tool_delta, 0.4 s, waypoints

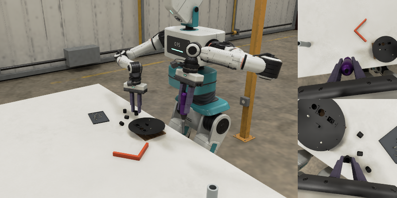R -85 694 1533, 0 100 0, -90 0 44, 30. L 142 516 1146, -14 98 -9, -56 0 83, 33. Base. Camera 751, -1 38 93, 100 2 0

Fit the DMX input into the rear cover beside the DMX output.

R541470462500500467470 L500500499500501500490 B500500500
